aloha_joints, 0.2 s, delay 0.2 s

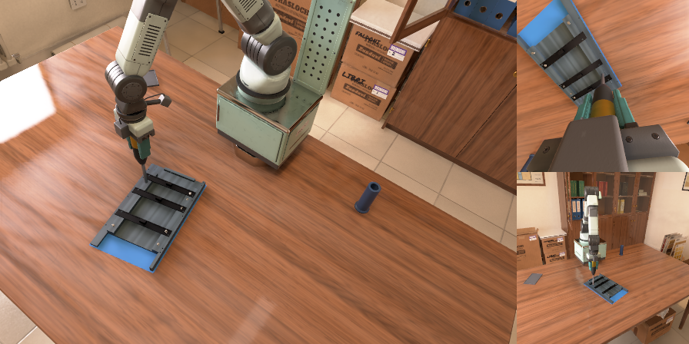R joints 18 31 -2 123 2 27 -15, 373 -166 939, 0 0 -100, -13 -99 0, 37. Camera 781 397 1703, -56 -28 -78, -57 81 12
[0.319, 0.536, -0.037, 2.142, 0.040, 0.467, -0.258, 0.39]

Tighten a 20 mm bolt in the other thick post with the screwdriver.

[0.320, 0.541, -0.035, 2.147, 0.042, 0.455, -0.259, 0.00]
